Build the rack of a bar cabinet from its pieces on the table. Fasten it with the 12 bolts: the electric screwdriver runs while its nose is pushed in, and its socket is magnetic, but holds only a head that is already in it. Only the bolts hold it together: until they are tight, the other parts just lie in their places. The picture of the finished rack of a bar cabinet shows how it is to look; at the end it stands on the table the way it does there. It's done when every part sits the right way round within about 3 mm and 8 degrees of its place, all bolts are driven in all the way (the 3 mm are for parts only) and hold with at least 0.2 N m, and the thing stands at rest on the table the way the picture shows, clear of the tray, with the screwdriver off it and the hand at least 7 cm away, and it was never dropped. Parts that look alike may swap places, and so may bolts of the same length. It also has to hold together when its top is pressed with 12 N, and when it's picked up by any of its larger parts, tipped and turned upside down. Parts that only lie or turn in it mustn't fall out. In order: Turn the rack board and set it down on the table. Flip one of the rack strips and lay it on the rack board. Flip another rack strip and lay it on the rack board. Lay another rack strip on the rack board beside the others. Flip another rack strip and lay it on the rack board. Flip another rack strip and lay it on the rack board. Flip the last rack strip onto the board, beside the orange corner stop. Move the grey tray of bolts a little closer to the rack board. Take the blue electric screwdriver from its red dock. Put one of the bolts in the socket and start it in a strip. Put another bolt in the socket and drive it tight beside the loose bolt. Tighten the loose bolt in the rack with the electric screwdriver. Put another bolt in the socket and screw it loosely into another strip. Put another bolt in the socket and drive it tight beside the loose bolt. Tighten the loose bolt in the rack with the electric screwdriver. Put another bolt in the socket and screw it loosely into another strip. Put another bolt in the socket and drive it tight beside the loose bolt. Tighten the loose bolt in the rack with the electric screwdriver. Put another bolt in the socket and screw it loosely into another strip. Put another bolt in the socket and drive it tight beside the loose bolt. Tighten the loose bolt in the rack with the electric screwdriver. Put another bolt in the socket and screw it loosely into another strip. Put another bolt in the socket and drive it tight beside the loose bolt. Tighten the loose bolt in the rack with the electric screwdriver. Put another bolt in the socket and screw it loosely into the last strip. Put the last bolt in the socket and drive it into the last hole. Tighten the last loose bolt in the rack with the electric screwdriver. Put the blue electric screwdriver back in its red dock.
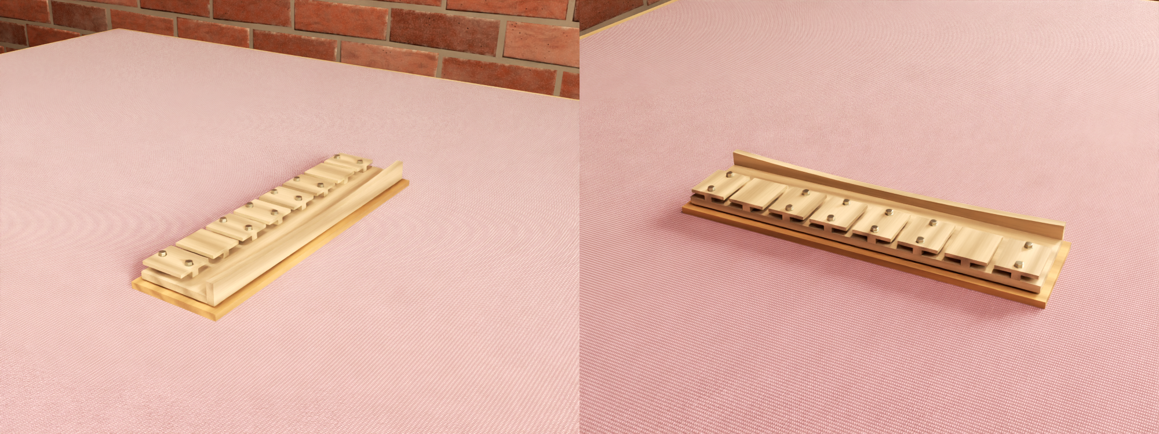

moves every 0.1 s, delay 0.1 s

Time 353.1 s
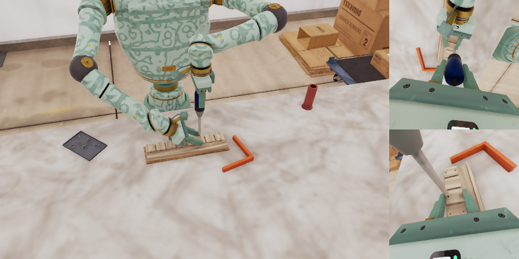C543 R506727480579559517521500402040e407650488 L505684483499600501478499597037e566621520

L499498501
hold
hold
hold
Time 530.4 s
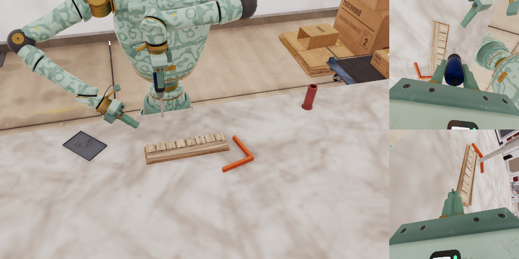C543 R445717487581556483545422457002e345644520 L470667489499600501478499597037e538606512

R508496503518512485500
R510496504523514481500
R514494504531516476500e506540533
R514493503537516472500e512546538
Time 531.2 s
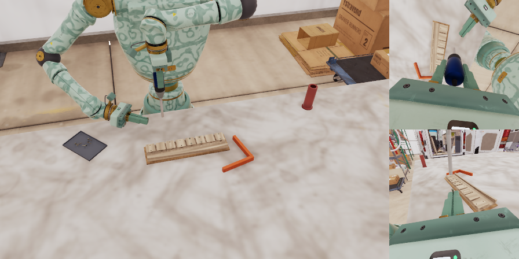C543 R457712490597511478480487403002e352674545 L470667489499600501478499597037e538606512

R534498498508501494500e528524502
R530498496e523517496
R520499496
R510499498
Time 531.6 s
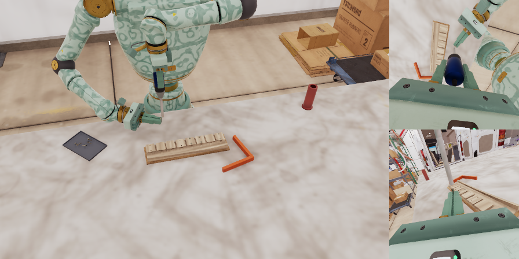C543 R470711489597505478478501403002e364685548 L470667489499600501478499597037e538606512

R503498500 L500498501
hold
hold
hold
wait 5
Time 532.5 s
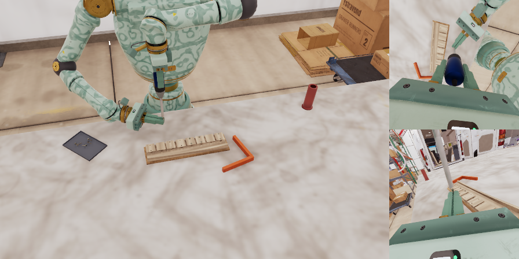C543 R471711489597505478478501403002e365686546 L470667489499600501478499597037e538606512

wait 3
L500500500
L501502500
L502503500
L501503500
L500503501
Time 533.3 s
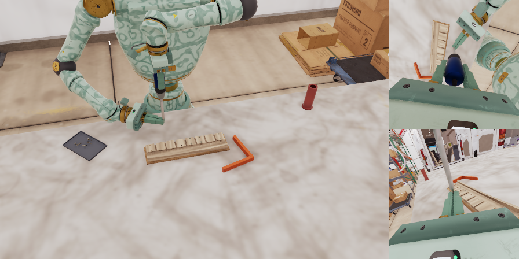C543 R471711489597505478478501403002e365686546 L470668489499600501478499597037e538606512

L500504501
L500505501
L500506501
L500506501
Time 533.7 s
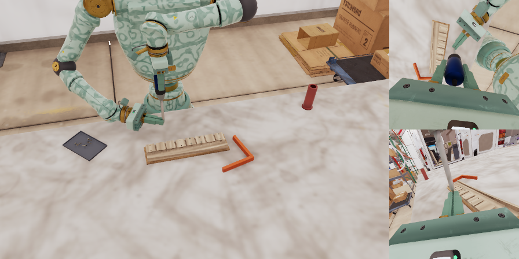C543 R471712489597506478478501403002e365686546 L470669489499600501478499597037e538607511

hold
hold
hold
L500501501
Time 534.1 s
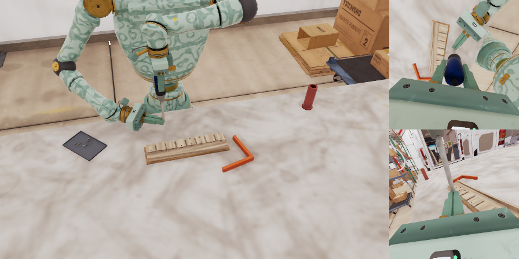C543 R471711489597506478478501402002e365686546 L470670489499600501478499597037e538608511

L500498501
L500498501
hold
hold
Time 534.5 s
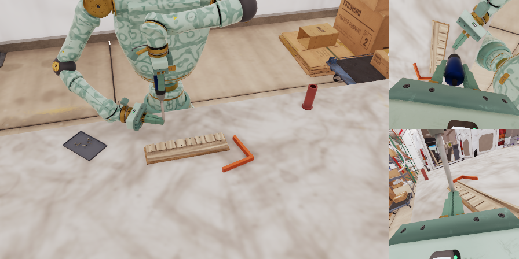C543 R471711489597506478478501403001e365686546 L470670489499600501478499597037e538608511

hold
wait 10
R500499500500500500540
R500499501500500500540 L500498500
R500500500500500500540 L501496500
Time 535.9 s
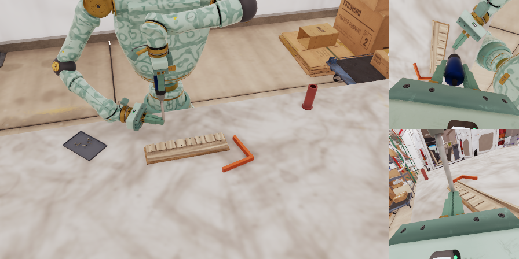C543 R471711488597506478478501403016e365686546 L470670489499600501478499597037e538608511

R498503498500500500525 L504491496
R499504495500498502500 L508489493
R506507492500494509500 L513495489
R512509490500490515500e499482453 L515502486
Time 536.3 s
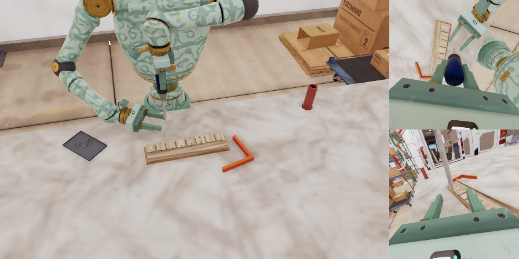C543 R471712487598509480480500402056e365686545 L472667486499600501478499597037e539606512

R513508487500487518500 L516505485
R512507488500487519500 L516505486
R512507489499487520500 L516505487
R512507489499486519500 L516506487
